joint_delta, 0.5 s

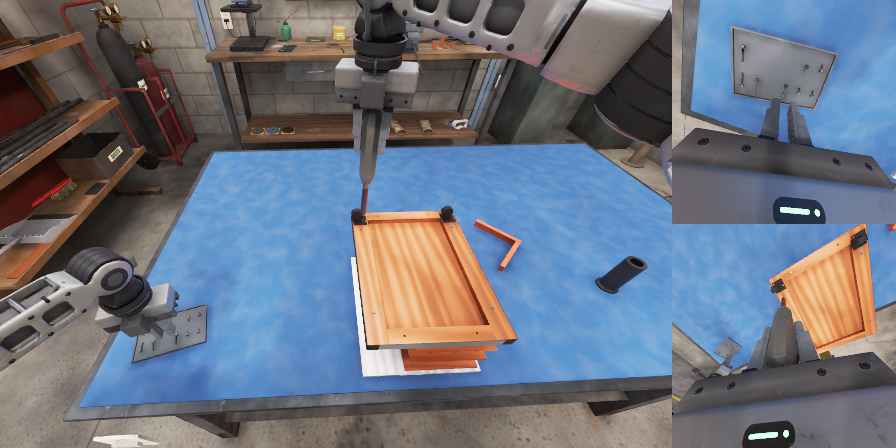R joints 102 12 -89 62 -81 98 -117, 536 -58 1141, 1 0 -100, -21 -98 0, 29. L joints 9 57 -28 103 54 -83 -137, 355 353 822, 0 0 -100, 29 -96 0, 12. Torso joints 489. Base. Head 0 45. Camera 122 0 1365, 71 0 -71, 0 -100 0

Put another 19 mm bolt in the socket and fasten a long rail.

R477506492519488478510471 L499500500500500501500500 B500500500 E500500
